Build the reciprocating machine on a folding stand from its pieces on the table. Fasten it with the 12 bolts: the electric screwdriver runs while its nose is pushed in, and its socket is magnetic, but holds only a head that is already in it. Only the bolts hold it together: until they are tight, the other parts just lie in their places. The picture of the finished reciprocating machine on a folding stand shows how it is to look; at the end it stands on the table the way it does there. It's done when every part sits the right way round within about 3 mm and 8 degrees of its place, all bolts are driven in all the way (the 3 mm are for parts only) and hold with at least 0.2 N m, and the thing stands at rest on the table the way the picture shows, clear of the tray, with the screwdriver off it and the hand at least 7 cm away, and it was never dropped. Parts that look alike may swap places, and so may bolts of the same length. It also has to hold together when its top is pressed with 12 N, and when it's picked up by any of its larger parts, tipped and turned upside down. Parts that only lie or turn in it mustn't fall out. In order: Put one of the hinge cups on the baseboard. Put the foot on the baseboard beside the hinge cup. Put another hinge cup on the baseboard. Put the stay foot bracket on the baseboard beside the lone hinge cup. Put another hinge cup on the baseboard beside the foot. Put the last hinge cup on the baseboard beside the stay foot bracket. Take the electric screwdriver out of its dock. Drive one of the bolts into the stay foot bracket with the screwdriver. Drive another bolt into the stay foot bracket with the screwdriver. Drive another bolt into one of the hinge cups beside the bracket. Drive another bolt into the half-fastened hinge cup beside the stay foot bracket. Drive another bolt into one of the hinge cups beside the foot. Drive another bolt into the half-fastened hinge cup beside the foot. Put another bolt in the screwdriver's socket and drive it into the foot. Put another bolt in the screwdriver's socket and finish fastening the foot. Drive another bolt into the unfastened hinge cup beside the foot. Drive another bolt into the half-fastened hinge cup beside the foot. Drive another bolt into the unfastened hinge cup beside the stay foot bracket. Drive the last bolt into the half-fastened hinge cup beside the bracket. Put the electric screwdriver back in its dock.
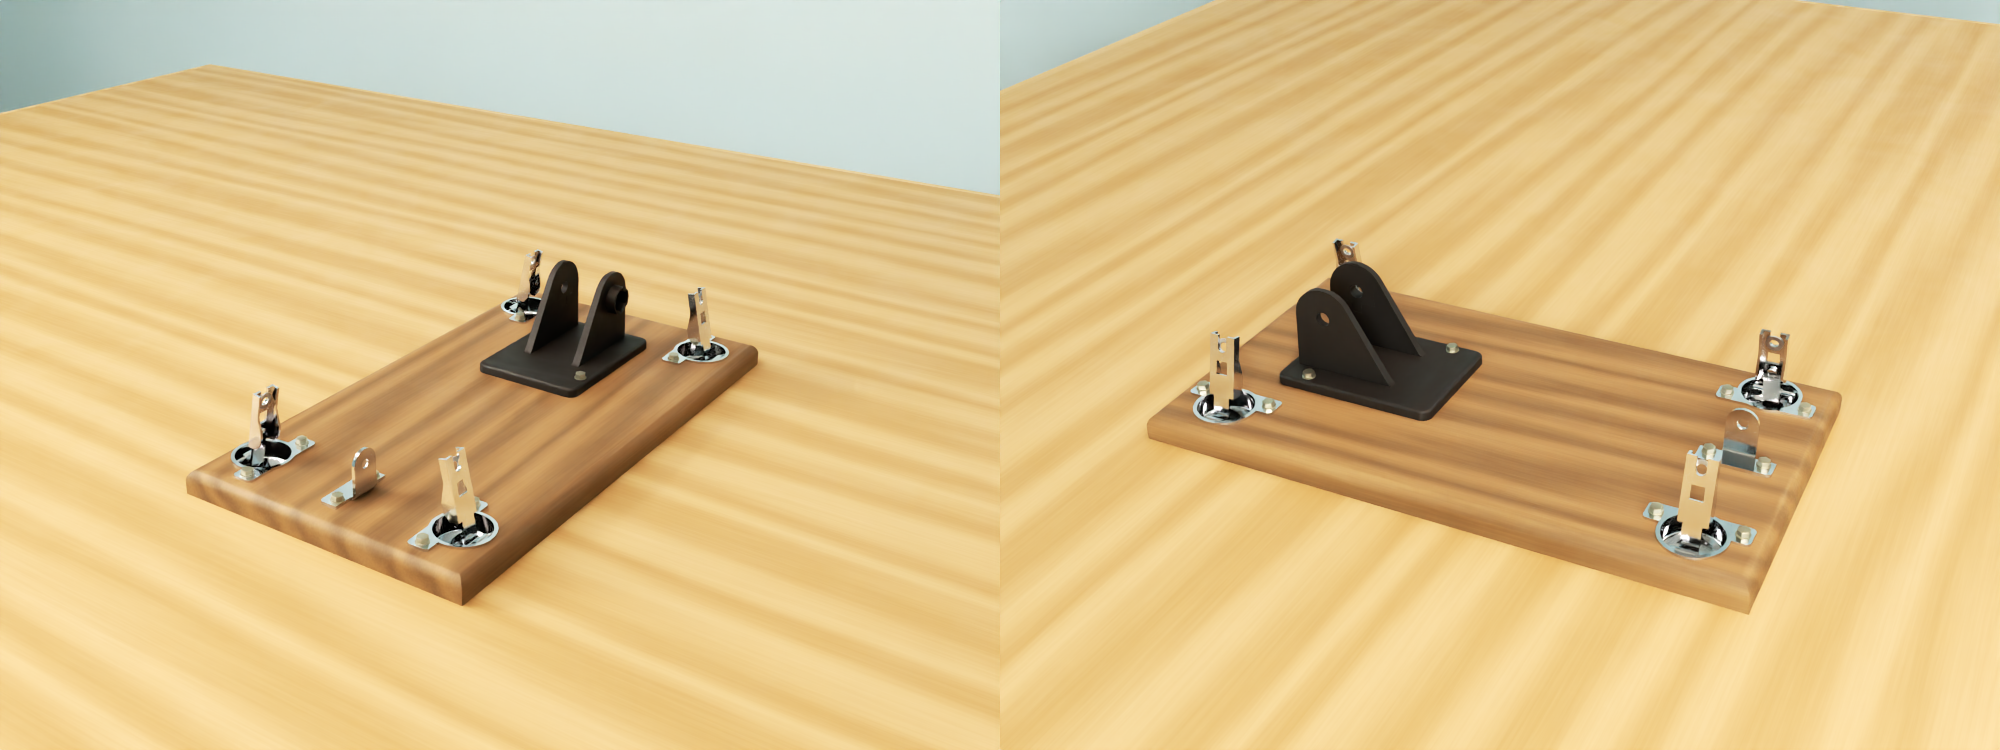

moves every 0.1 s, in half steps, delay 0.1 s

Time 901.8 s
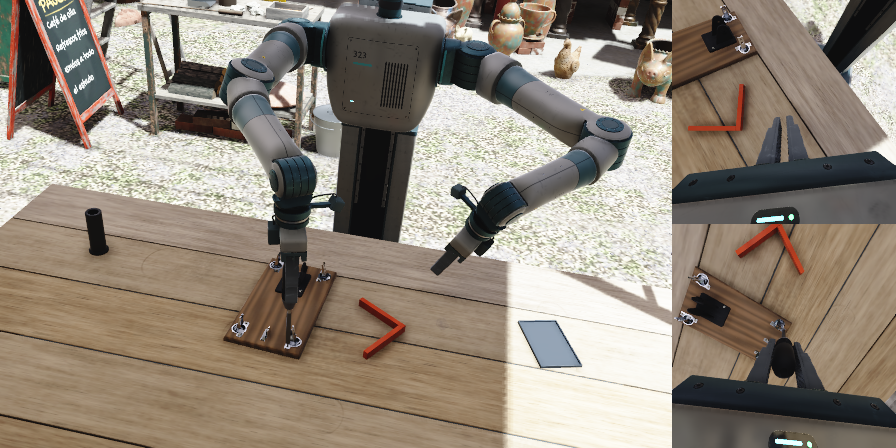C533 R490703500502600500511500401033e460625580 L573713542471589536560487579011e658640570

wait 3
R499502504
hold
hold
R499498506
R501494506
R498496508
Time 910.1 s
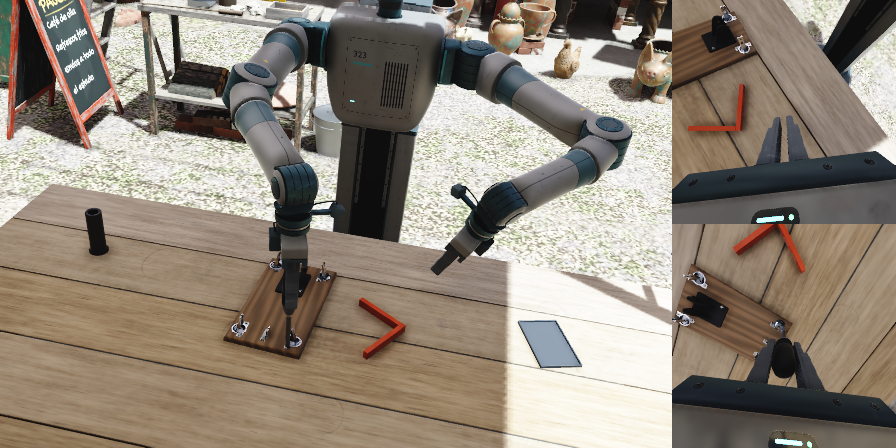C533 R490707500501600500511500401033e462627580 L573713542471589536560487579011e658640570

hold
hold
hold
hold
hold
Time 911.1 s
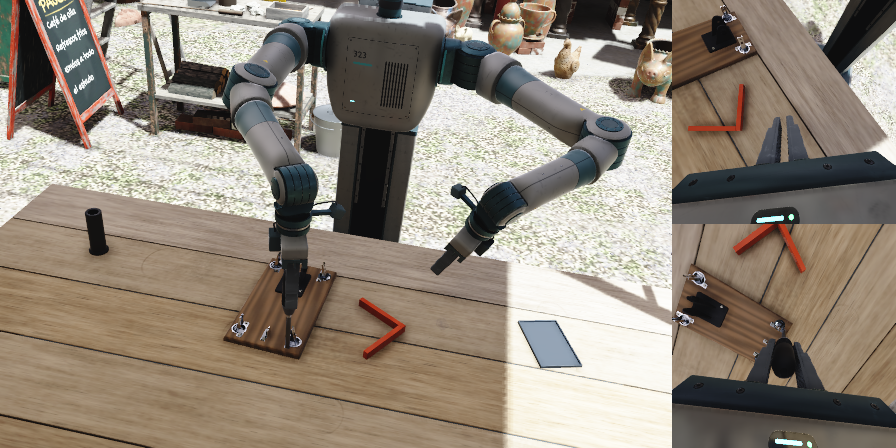C533 R490707500501600500511500401033e462627580 L573713542471589536560487579011e658640570

hold
hold
R500504502
R500498502
R500494502
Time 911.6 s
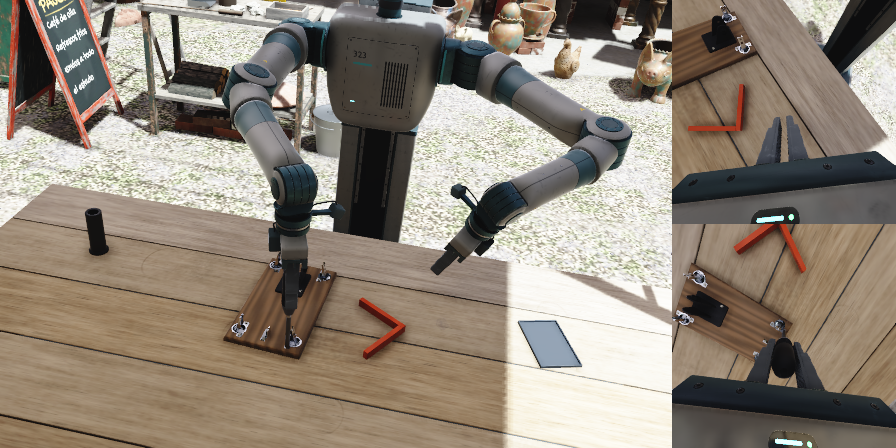C533 R490707500501600501511500401033e462627580 L573713542471589536560487579011e658640570

hold
hold
hold
hold
hold
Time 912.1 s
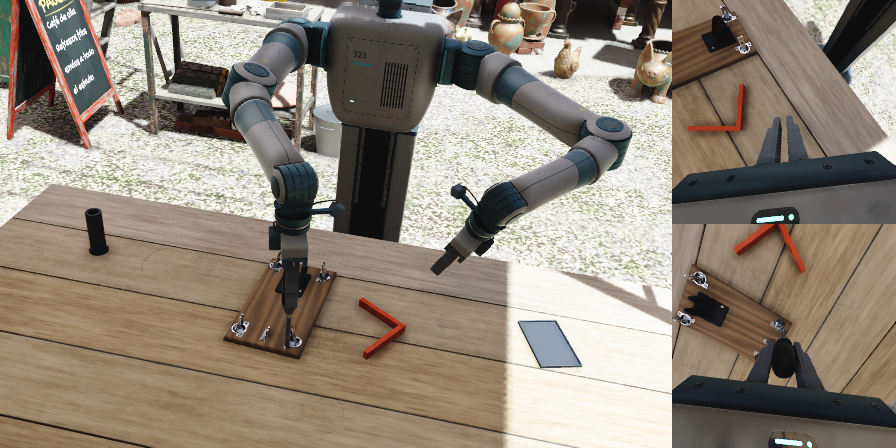C533 R490706500501600501511501401033e462627580 L573713542471589536560487579011e658640570

hold
hold
hold
hold
hold
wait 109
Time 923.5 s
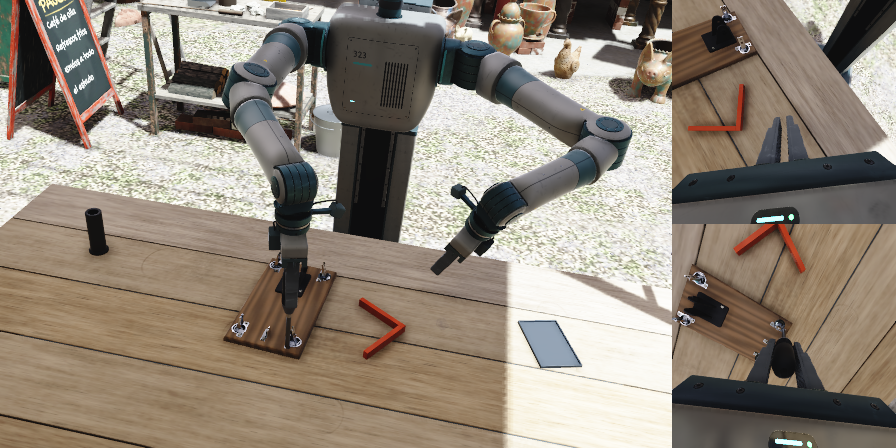C533 R490706500501600501511500401033e462627580 L573713542471589536560487579011e658640570

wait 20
R493500503499500496500
R489500506498500491500
R478500508495500485500
R469500510494500476500
R461502511494500470500
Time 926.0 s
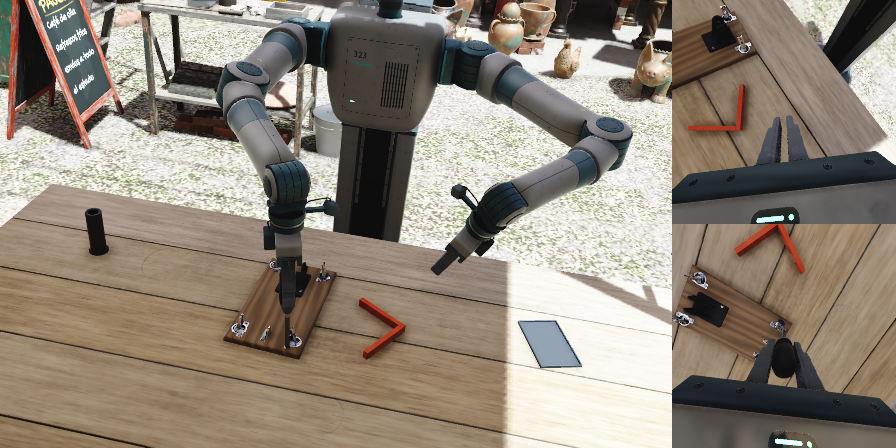C533 R488706501508600499511498401033e455627582 L573713542471589536560487579011e658640570

R457504510494500468500
R455506510494500466500
R455508510494500466500
R455510512492500466500
R457510512492502466500
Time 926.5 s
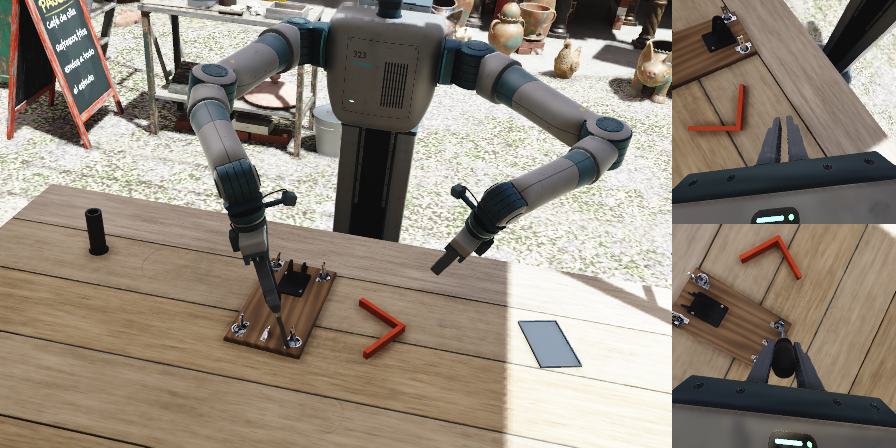C533 R480708502532595495510491401033e437633588 L573713542471589536560487579011e658640570

R461506513494502470500
R465498512494500476500
R467476510497500485500
R469450510
R462428517501504496500
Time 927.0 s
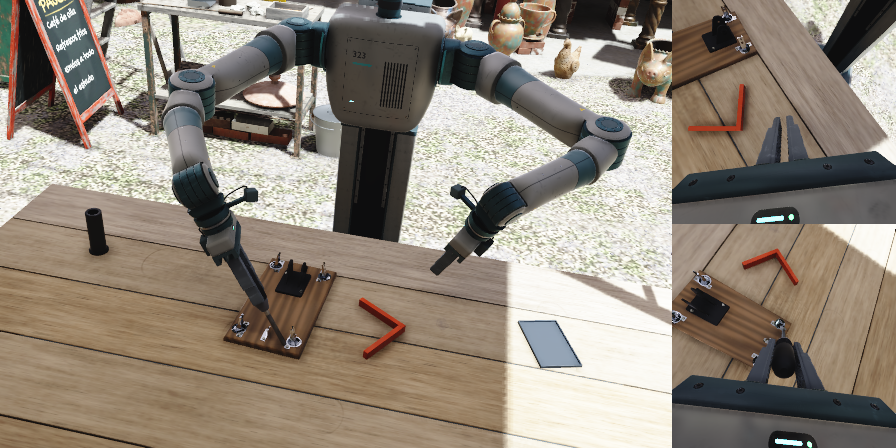C533 R473707504546588491508486401033e427637594 L573713542471589536560487579011e658640570

R450418525506510501500
R433416540509518504500
R418420555515526507500e443442540
R407426567517530507500 Le494502497
R404430575519534508500e436442557
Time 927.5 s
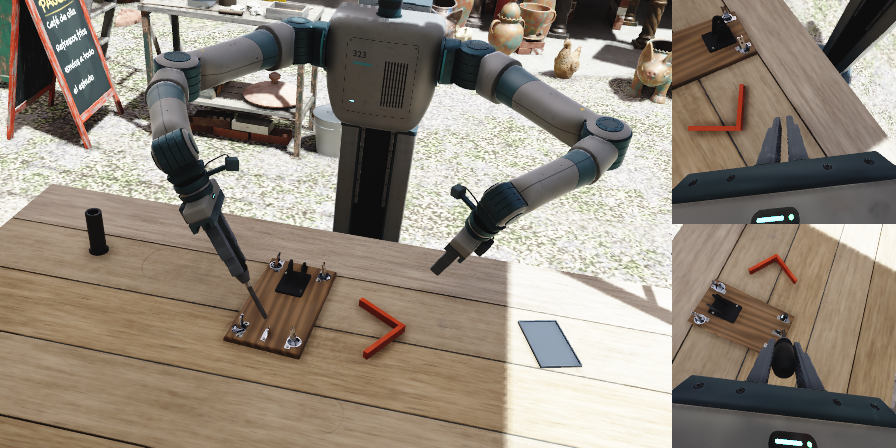C533 R460691511543590491496493400033e417627601 L573713542471589536560487579011e658639570

R401440579518536510500
R401446579518536510500 L500496502
R398456582518536512500
R394466585516536511500
R394470585516538511500
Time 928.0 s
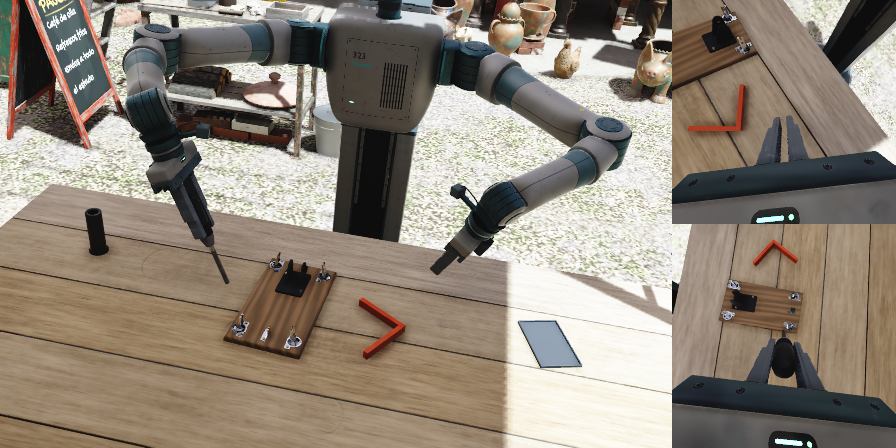C533 R440682526534594493472503404033e403618616 L573713542471589536560487579011e658640570

R396472586516538511500
R398474584516538511500
R398472582514538511500e458476569
R396472582512538511500
R394472581512538512500
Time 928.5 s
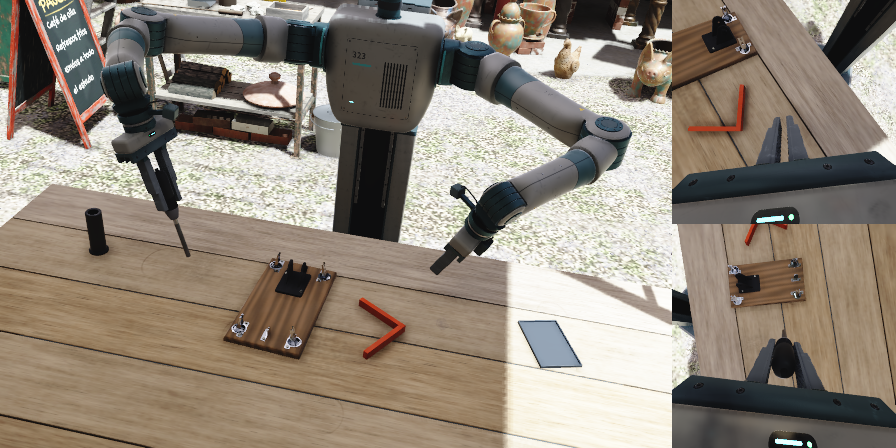C533 R420677542525597494447509415033e393613631 L572713542471589536560487579011e658640570

R394472581512540512500
R396474582512540512500
R397474580510540512500
R397476580510540512500
R396478582510540512500e478492563
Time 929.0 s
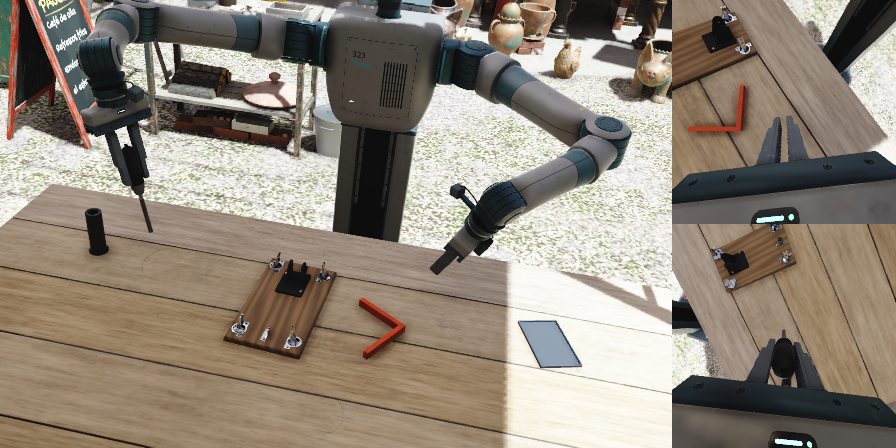C533 R399673557516599496426509433033e386612646 L572713542471589536560487579011e658640570

R396478582508538514500
R399482580508538514500
R399488580506540513500
R399496578506540513500
R401506579506538513500
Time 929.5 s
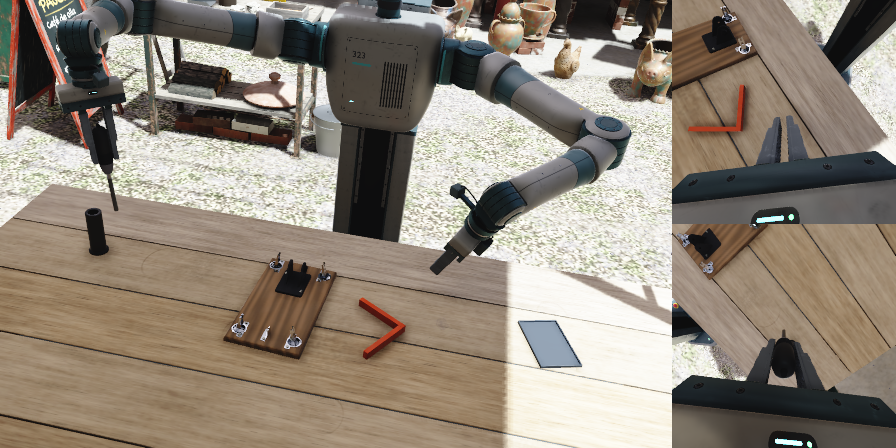C533 R379671573507600497410505456033e381612660 L572713542471589536560487579011e658640570

R415514569504532511500
R434524556502526509500
R458528537501516506500
R480526520501508504500
R494518509
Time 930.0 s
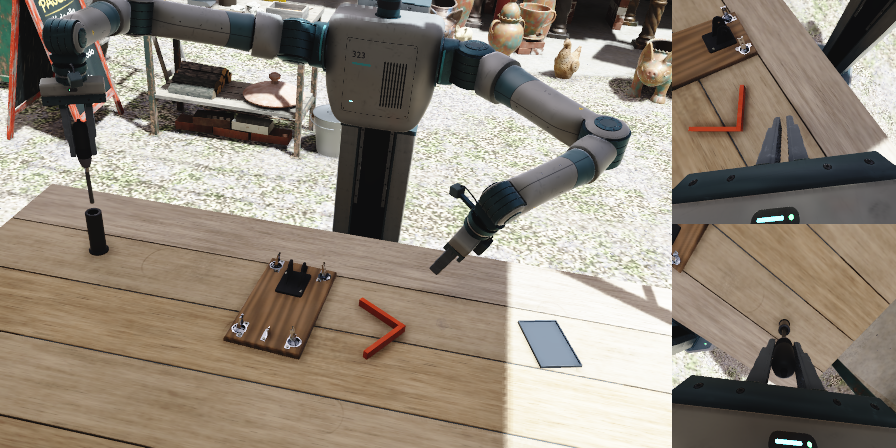C533 R366676583501600498404501471033e379616668 L572713542471589536560487579011e658640570

hold
hold
hold
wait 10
R504500501
R506506501e501494494
